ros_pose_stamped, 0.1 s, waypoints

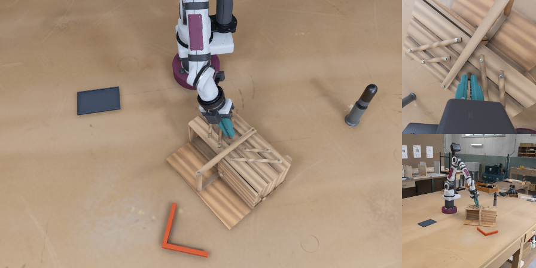R 350 56 145, 13 31 -94, -43 -84 -34, 5. Camera 879 -82 1090, -49 5 -87, 13 99 -1
pose: {position: {x: 0.3498, y: 0.0559, z: 0.1451}, orientation: {x: -0.958, y: 0.229, z: -0.029, w: 0.169}}
gripper: {position: 0.0051}

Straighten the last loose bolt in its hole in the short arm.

pose: {position: {x: 0.3504, y: 0.0572, z: 0.1424}, orientation: {x: -0.956, y: 0.236, z: -0.030, w: 0.170}}
gripper: {position: 0.0000}
